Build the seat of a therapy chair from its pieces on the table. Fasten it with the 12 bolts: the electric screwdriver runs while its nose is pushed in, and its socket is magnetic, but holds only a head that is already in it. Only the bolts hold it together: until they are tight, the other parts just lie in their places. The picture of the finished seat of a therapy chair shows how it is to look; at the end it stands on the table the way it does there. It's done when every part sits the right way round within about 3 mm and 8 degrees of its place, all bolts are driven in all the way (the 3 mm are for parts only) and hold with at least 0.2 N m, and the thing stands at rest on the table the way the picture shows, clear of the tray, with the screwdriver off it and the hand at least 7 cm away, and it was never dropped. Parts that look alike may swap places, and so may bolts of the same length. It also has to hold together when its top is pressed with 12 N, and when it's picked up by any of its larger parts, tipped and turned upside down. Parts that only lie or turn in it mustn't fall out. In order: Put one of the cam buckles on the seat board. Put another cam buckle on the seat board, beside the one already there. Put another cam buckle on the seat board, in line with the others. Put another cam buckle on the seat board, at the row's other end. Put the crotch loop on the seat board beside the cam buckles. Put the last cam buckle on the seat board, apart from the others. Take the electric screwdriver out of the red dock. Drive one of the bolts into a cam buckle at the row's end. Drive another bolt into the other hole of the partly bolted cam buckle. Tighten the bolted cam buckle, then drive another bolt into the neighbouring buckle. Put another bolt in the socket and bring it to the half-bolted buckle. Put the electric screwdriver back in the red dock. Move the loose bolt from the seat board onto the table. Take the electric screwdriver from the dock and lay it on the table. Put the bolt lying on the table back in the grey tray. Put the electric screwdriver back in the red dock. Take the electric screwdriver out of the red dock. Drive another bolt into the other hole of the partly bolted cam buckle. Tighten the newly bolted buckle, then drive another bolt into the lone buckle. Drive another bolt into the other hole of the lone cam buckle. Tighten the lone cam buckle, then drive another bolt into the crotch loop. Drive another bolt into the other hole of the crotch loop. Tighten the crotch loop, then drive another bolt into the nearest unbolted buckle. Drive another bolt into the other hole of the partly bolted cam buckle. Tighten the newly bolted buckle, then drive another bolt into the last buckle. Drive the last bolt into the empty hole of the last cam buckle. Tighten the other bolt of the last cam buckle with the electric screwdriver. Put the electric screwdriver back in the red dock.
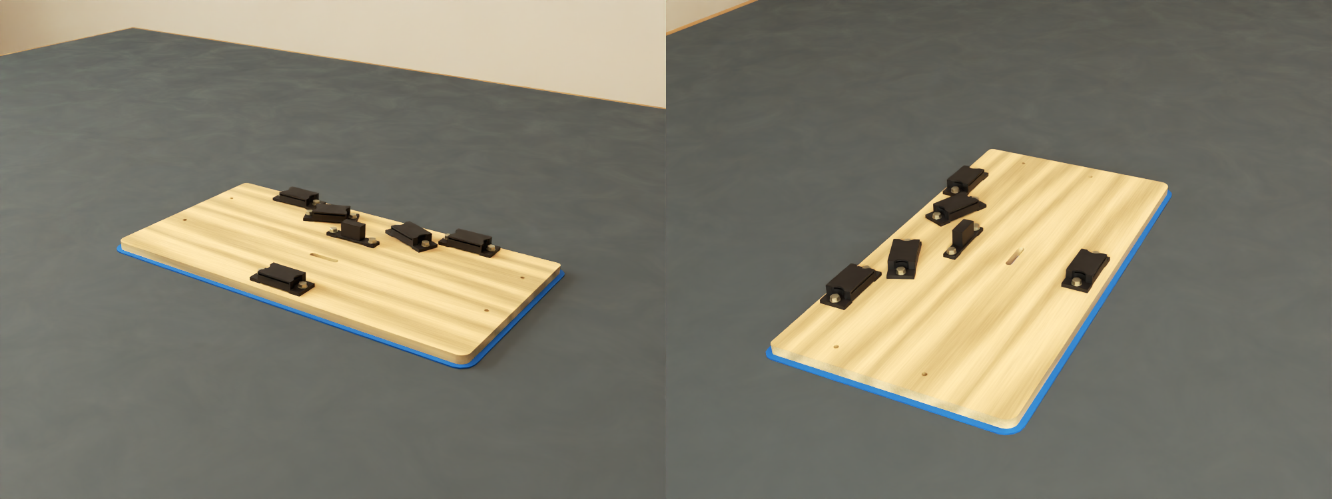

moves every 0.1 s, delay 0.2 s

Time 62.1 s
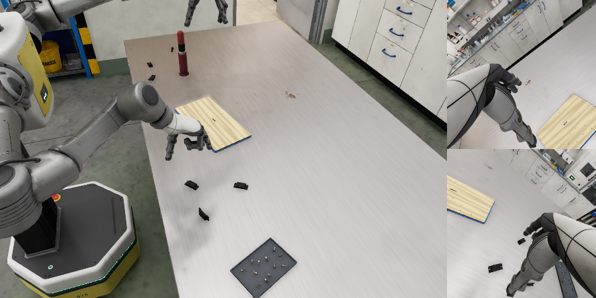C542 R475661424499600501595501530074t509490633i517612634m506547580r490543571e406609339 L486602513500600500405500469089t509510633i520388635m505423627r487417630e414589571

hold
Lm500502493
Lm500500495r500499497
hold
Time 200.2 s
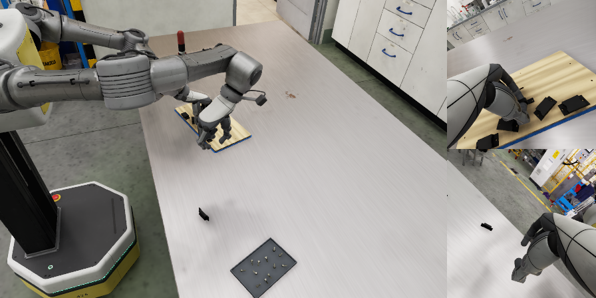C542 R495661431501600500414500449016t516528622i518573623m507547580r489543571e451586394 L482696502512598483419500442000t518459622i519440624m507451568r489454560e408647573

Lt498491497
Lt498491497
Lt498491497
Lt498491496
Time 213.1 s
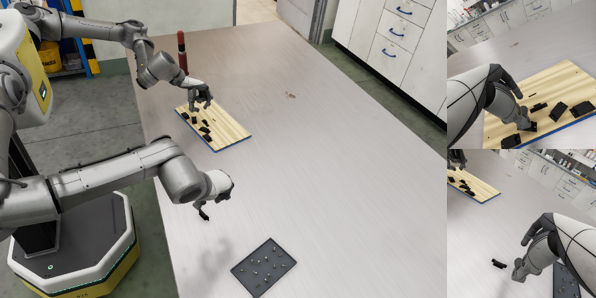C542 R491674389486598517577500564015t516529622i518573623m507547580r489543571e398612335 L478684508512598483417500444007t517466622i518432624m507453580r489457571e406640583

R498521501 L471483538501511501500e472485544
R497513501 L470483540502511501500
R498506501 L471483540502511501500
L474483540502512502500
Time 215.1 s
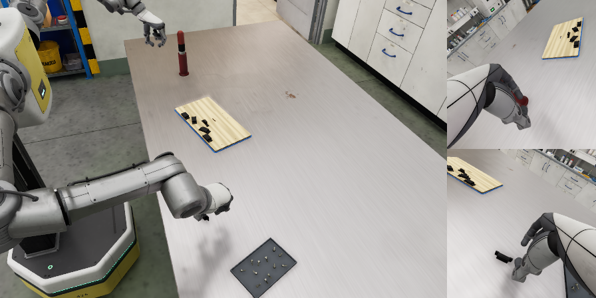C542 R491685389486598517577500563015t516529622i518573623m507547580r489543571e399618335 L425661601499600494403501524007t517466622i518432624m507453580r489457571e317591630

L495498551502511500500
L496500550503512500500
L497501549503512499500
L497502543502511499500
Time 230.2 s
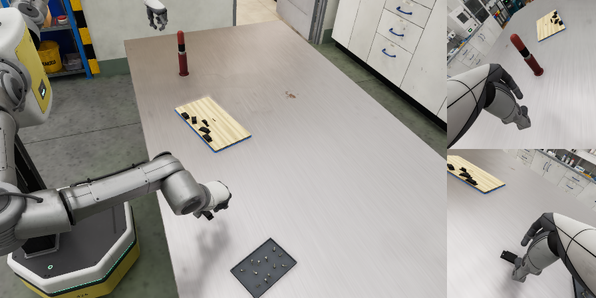C542 R489690394486598516577500564015t516529622i518573623m507547580r489543571e399622336 L421661642500600500415500553007t517466622i518432624m507453580r489457571e321595631

R499516502
R500511500
R499506499
hold
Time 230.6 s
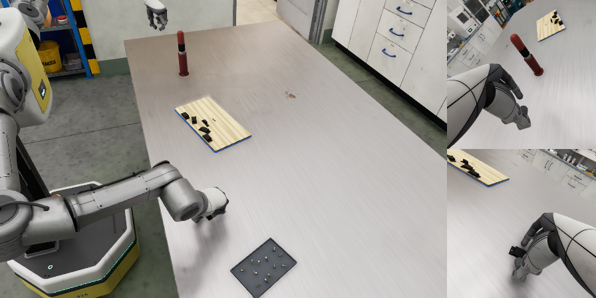C542 R488698396486598517577500564015t516529622i518573623m507547580r489543571e399627336 L421661642500600501415500553007t517466622i518432624m507453580r489457571e321595631

Ri500500501
hold
Rt500499501
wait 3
Rt500501500i500499500
Rt501504500i500496500
Rt501505500i500495500
hold
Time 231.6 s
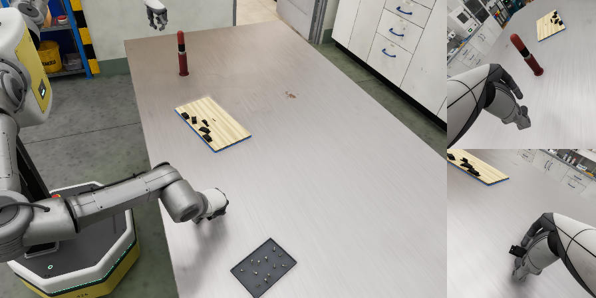C542 R488698396486598516577500564013t516530622i518572623m507547580r489543571e399627336 L421661642500600500415500553007t517466622i518432624m507453580r489457571e321595631

Rt501504500i501496500
Rt501504500i501496500
Rt501504500
Rt500501500i500499500
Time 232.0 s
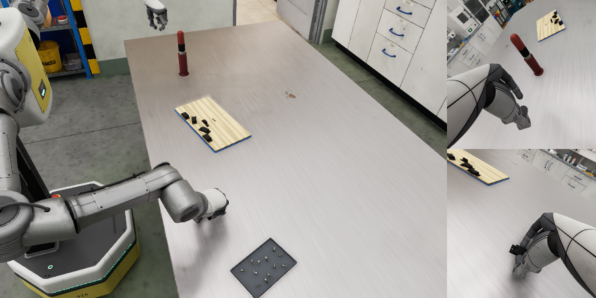C542 R488698396486598516577500564006t517535622i519567623m507547580r489543571e399627336 L421661642500600500415500553007t517466622i518432624m507453580r489457571e321595631

Rt500504498i500496498m500500498r500501498
Rt501508497i501492496m500500496r500500497
Rt500509497r500500497
Rt500508498i501492497m500500496r500500497
Rt500508498m500500497r500500497
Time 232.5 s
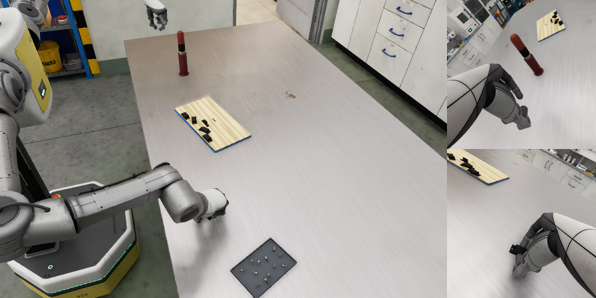C542 R488699396486598516577500564004t517536621i519566622m507547578r489543569e399627336 L421661642500600500415500553007t517466622i518432624m507453580r489457571e321595631

Rt500508498m500500497r500500497
Rt500508498m500500497r500500497
R499499500t500508498m500500497r500501497
R499496500t500507498m500500497r500501497
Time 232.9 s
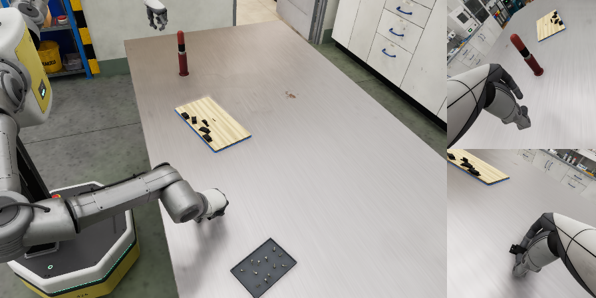C542 R488699396486598516577500564004t517536621i519566622m507547574r489543565e399627336 L421661642500600500415500553007t517466622i518432624m507453580r489457571e321595631

R500491502t500507498m500500497
R502485508t500508498m500501497r500501498
R506482517t500508498
R512481528500501500500t500508497r500501499
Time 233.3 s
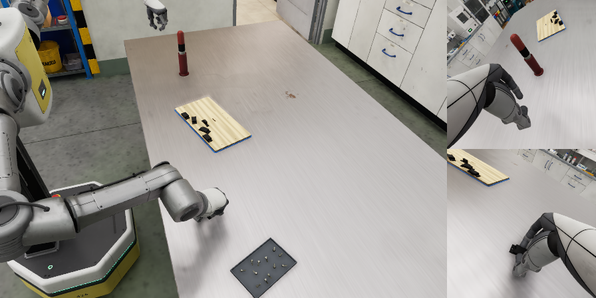C542 R488696397486598517577500563004t517536622i518566623m507547570r489544562e400626336 L421661642500600501415500553007t517466622i518432624m507453580r489457571e321595631

R516482536t500508497m500501499r499502499
R517483542500501500500t500508497
R516484544500501499500t500507498
R513485546500501499500t500507498
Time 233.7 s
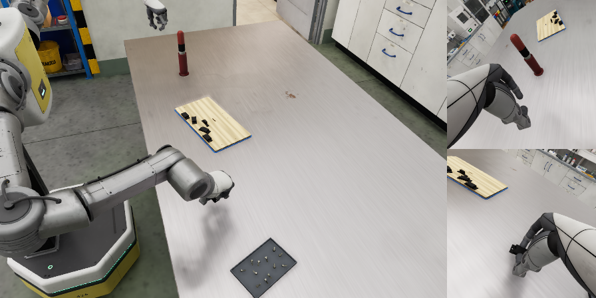C542 R494689410486598516578501563004t517536621i518566623m507548568r489546560e409630342 L421661642500600501415500553007t517466622i518432624m507453580r489457571e321595631

R509487547t500507498
R506489547501502499500t500508498
R503491548t500508498
R499492548500501500500t500508498
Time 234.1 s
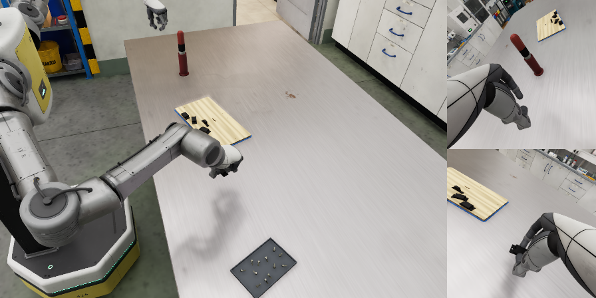C542 R500683430486598516579501562005t517536622i518566623m507549568r488547560e420636351 L421661642500600501415500553007t517466622i518432624m507453580r489457571e320595631

R496494547500501500500t500508497
R495495546t500508497
R495496546500502499500t500508497
R495497546t500507498
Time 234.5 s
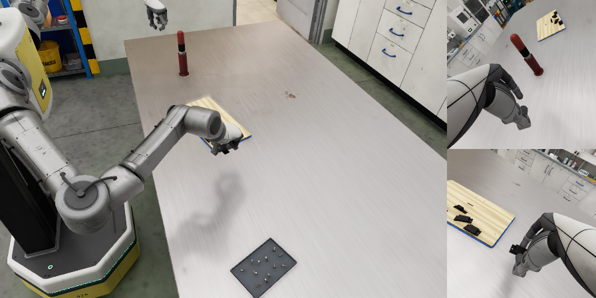C542 R499680451486598517580501560005t517536622i518566623m507549568r488547560e429642363 L421661642500600501415500553007t517466622i518432624m507453580r489457571e320595631

R495499546501501500500t500507498
R497502547501501500500t500507498e520512535
R499504548t500508497 Le504499499
R502506547500501499500t500508497
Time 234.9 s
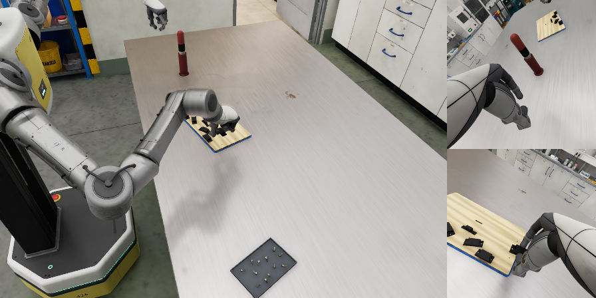C542 R498680472486598517581501558005t517536622i518566623m507549568r488547560e438648377 L421661642500600501415500553007t517466622i518432624m507453580r489457571e320595631

R505508546500502499500t500507498
R505510546t500507498
R505511545501502499500t500507498
R506512544t500507498
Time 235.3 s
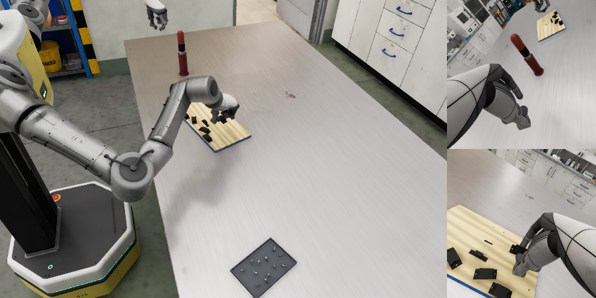C542 R499683494487598517582501557005t517536621i518566623m507548568r488547560e445653396 L421661642500600500415500553007t517466622i518432624m507453580r489457571e321594631

R505511540t500507498
R503508529500501499500t500507498
R501505517t500507497
R500501507t500508497
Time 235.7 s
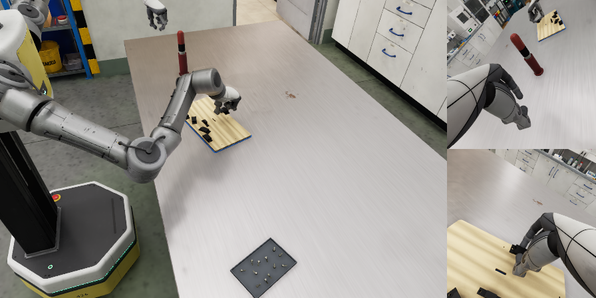C542 R502688512487598518583501555005t517536622i518566623m507549568r488547560e447656412 L421661642500600500415500553007t517466622i518432624m507453580r489457571e321594631

Rt500507497
R499500498t499507498
Rt499507498
Rt499507498
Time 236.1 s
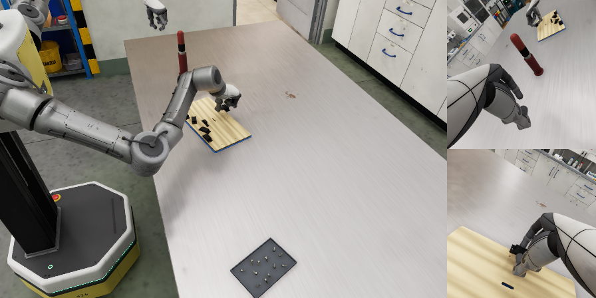C542 R502689516488598518584501555005t517536621i518566623m507548568r488547560e447656414 L421661642500600500415500553007t517466622i518432624m507453580r489457571e320594631

Rt499508498
Rt499508498
Rt499508498
Rt499508497
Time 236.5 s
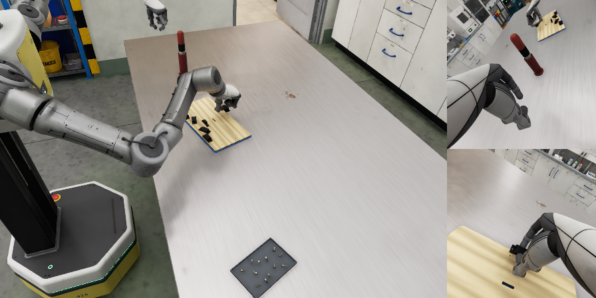C542 R502689516488598518584500555005t517536622i518566623m507549568r488547560e447656414 L421661642500600500415500553007t517466622i518432624m507453580r489457571e321594631

Rt499508497
Rt499508497
Rt499507498
Rt499507498
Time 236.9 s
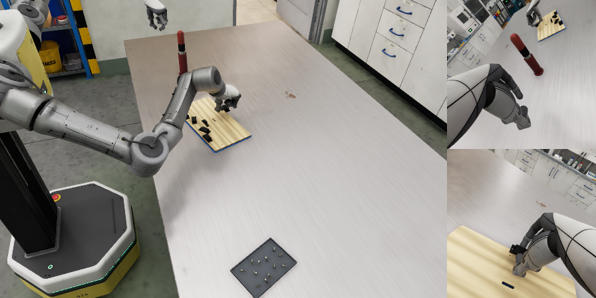C542 R502689516488598518584500555005t517536621i518566623m507548568r488547560e447656414 L421661642500600500415500553007t517466622i518432624m507453580r489457571e321594631

Rt499507498
Rt499508497
Rt499508497
Rt499508498
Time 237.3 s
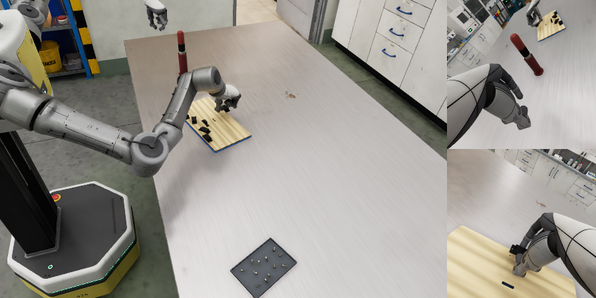C542 R502689516488598518584500555005t517536622i518566623m507549568r488547560e447656414 L421661642500600500415500553007t517466622i518432624m507453580r489457571e321594631

Rt499507498
Rt499507498
Rt499508497
Rt499508497
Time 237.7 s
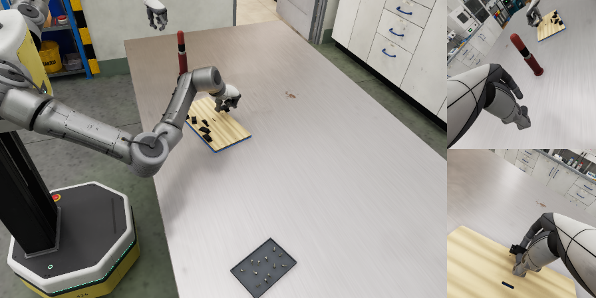C542 R502689516488598518584500555005t517536622i518566623m507548568r488547560e447656414 L421661642500600500415500553007t517466622i518432624m507453580r489457571e321594631

Rt499508497
Rt499507498
Rt499507498
Rt499507498
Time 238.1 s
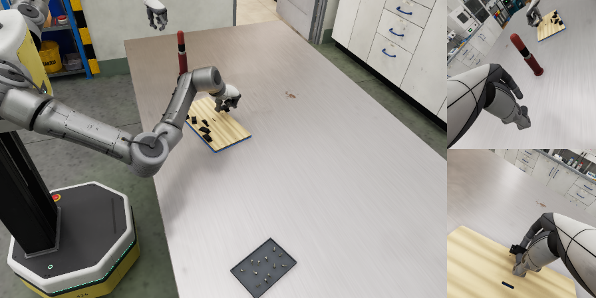C542 R502689516488598518584500555005t517536621i518566623m507548568r488547560e447656414 L421661642500600500415500553007t517466622i518432624m507453580r489457571e321594631

Rt499508498
Rt499508498
Rt499508497
Rt499508497
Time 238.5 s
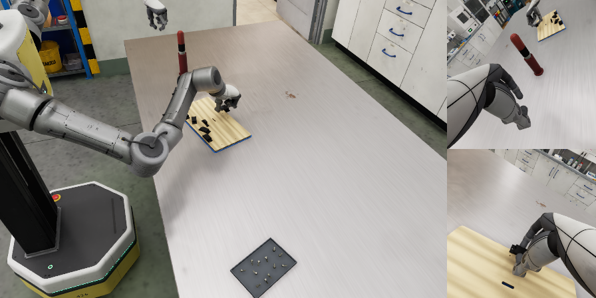C542 R502689516488598518584500555005t517536622i518566623m507548568r488547560e447656414 L421661642500600500415500553007t517466622i518432624m507453580r489457571e321594631

Rt499508497
Rt499507498
Rt499507498
Rt499507498
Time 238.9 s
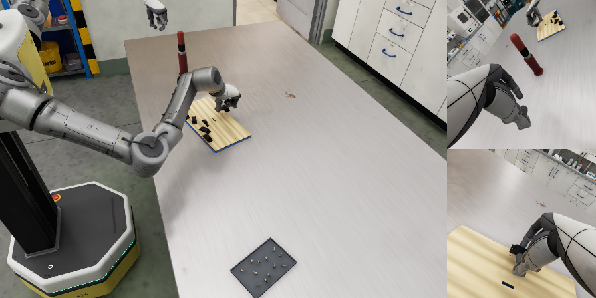C542 R502689516488598518584500555005t517536621i518566623m507549568r488547560e447656414 L421661642500600500415500553007t517466622i518432624m507453580r489457571e321594631

Rt499508497
Rt499508497
Rt499508497
Rt499507498
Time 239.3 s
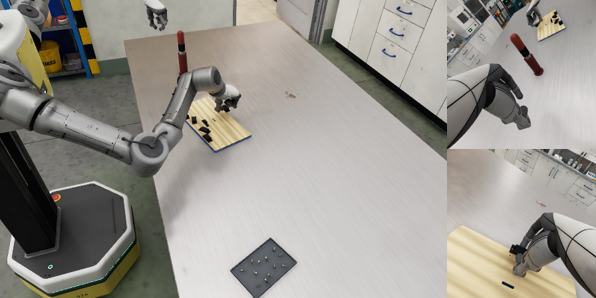C542 R502689516488598518584500555005t517536621i518566623m507549568r488547560e447656414 L421661642500600500415500553007t517466622i518432624m507453580r489457571e321594631

R500503499t499507498
R500509498t499507498
R499513498t499507498
R499513498500501500500t499508498
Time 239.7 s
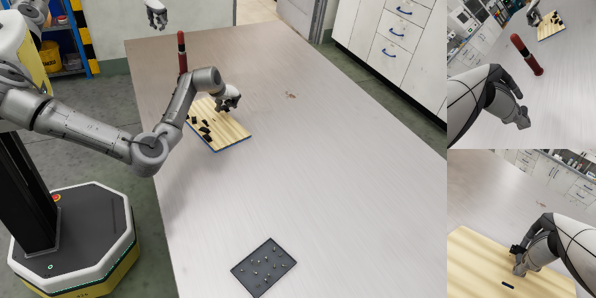C542 R502690516488598518584500555005t517536621i518566623m507548568r488547560e447657414 L421661642500600500415500553007t517466622i518432624m507453580r489457571e321594631

R500510498t499508497
R500506499t499508497
Rt499508497
R499500499t499507498
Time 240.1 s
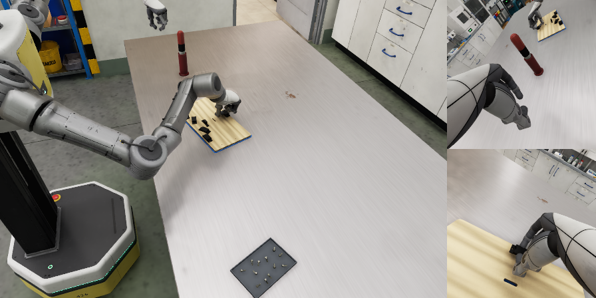C542 R502696515488598518584501554005t517536622i518566623m507549568r488547560e445660415 L421661642500600500415500553007t517466622i518432624m507453580r489457571e321594631

Rt499507498
Rt499507498
Rt499508497
Rt499508497
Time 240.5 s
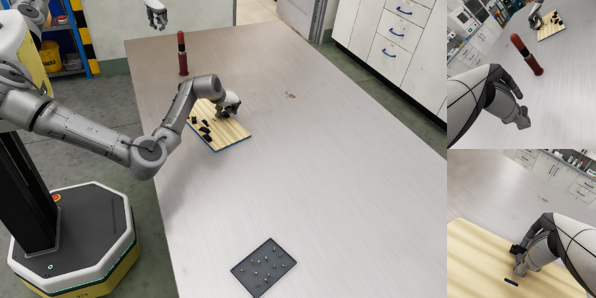C542 R502696515488598518584501554005t517536622i518566623m507549568r488547560e445660415 L421661642500600500415500553007t517466622i518432624m507453580r489457571e321594631

Rt499508497
Rt499507498
Rt499505499i501495498
Rt500501500i500499500
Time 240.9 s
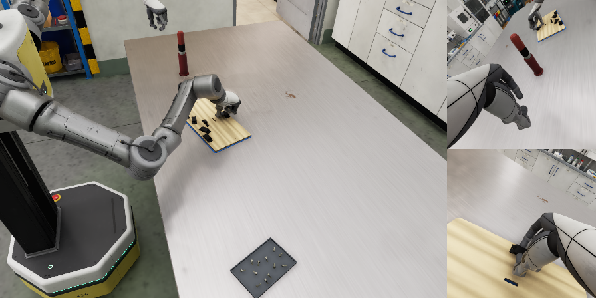C542 R502696515488598518584501554005t517537621i518566623m507548568r488547560e445660415 L421661642500600500415500553007t517466622i518432624m507453580r489457571e321594631

Rt500499500i500501500
hold
Rt500499499i500501499
Ri500501500
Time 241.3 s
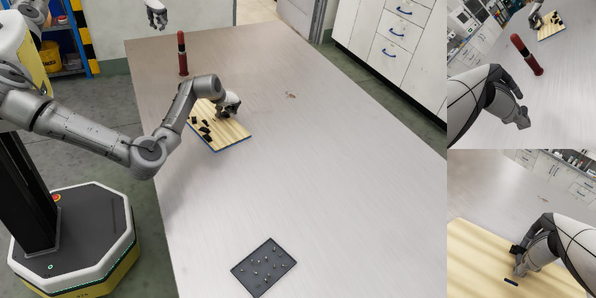C542 R502696515488598518584501554007t517535622i518567623m507548568r488547560e445660415 L421661642500600500415500553007t517466622i518432624m507453580r489457571e321594631

Rt499496500i499504500
Rt499495500i499505500m500499505r500498504
Rt499495501i499504501m500499506r501497507
Rm500500506r501497507
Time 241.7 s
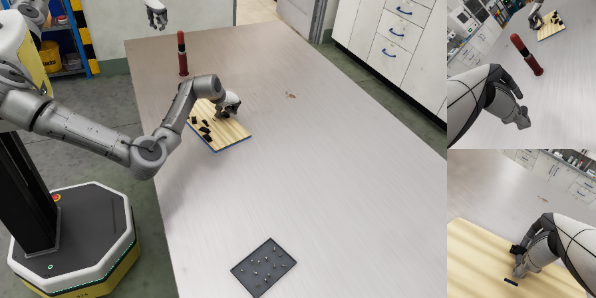C542 R502696515488598518584501554010t517533621i518570623m507548568r488547560e445660415 L421661642500600500415500553007t517466622i518432624m507453580r489457571e321594631

Rt500498501m499500507r500499506
R499496499m499500506r500500504
R500492498m500499505r500500503
R501487497m500500502e504490499
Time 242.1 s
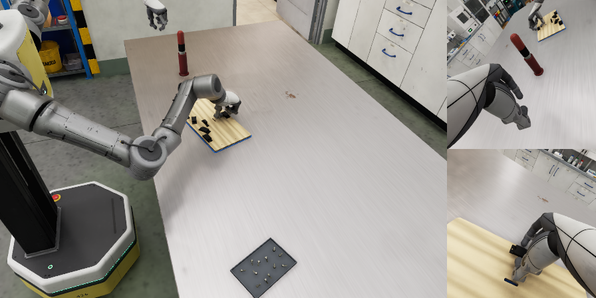C542 R502696515488598518584501554015t516529622i517573624m507547576r489544569e445660415 L421661642500600500415500553007t517466622i518432624m507453580r489457571e321594631

R502483495m500500501
R503480492r500500501
R504481491
R504484492
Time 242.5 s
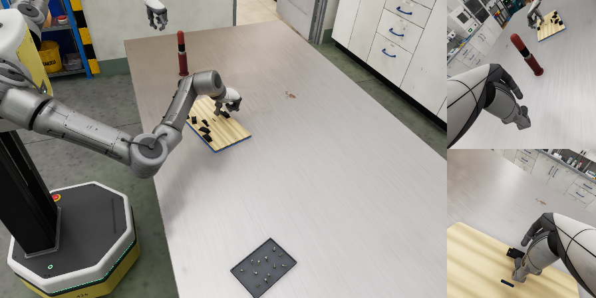C542 R503690514488598518584500554016t516528622i517573624m507547580r489544571e447655413 L421661642500600500415500553007t517466622i518432624m507453580r489457571e321594631

R503490494
hold
hold
R499499499
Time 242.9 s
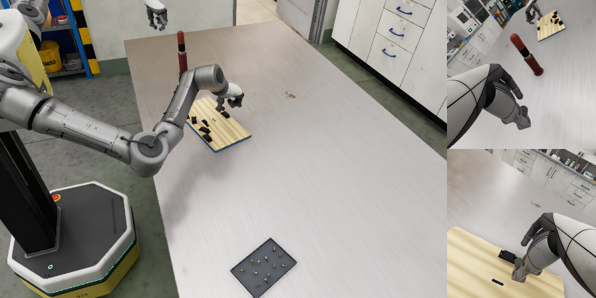C542 R504685511488598518584500554016t516528622i517573624m507547580r489544571e448653411 L421661642500600500415500553007t517466622i518432624m507453580r489457571e321594631

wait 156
Lt499503503i500496504m500500504
Lt497514510i500483511m499498520
Lt494530513i502468512m498477544
Lt493538508i507463506m497445549
Lt495530501i506477501m501444533
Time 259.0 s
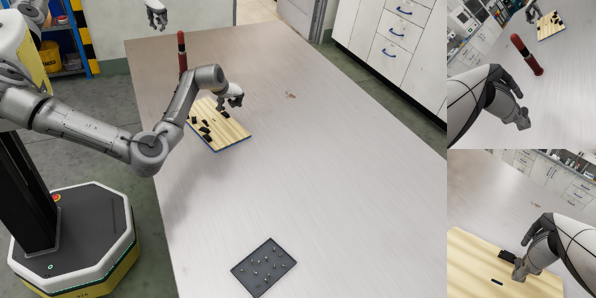C542 R504685511488598518584501554016t516528622i517573624m507547580r489544571e448653411 L421661642500600500415500553020t515474629i518421632m506453593r489457571e321594631

Li505488498m502457511
Lt499507498i502496499m502480501
Lm501491500
hold
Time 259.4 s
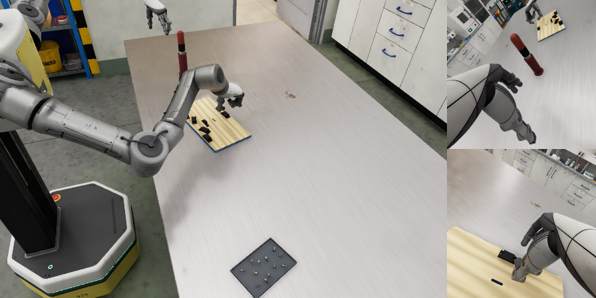C542 R504685511488598518584501554016t516528622i517573624m507547580r489544571e448653411 L421661642500600500415500553100t509508633i525390635m506393635r489457571e321594631

hold
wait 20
Lt500497501i500502501m500501500
L500493501500503500500t501493501i500505501m500504500
L501485505500506500500t502490501i500509501m500507500
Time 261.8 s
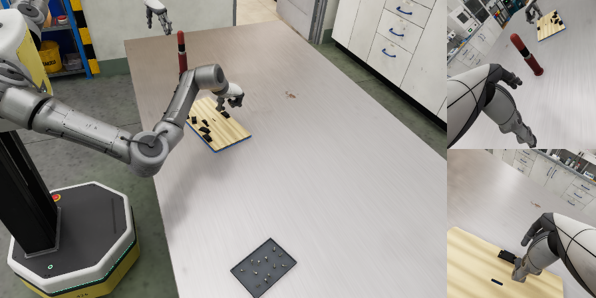C542 R504685511488598518584501554016t516528622i517573624m507547580r489544571e448653411 L421661642500600500415500553104t509510633i525388635m507388636r489457571e321594631

L502471511500512500500t502489500i500509500m500510500
L504457516500519500500t502490500m500511500
L505451519500523501500t502491500m500511500
L506451520501525501500t502490500i501502498m500511500
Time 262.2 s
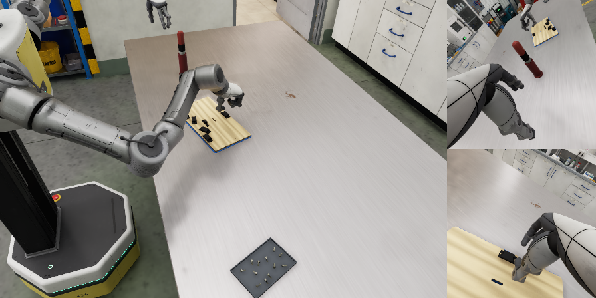C542 R504685511488598518584500554016t516528622i517573624m507547580r489544571e448653411 L422649647501600500426500568081t511497634i525401637m507398635r489457571e327594631

L504460516501521501500t502489500i501506499m500511500
L502471510500516501500t502491500i500509500m500511500
L501483504500509501500t501497500i500510500m500505500
L500493500t500498500i500506500m500504500
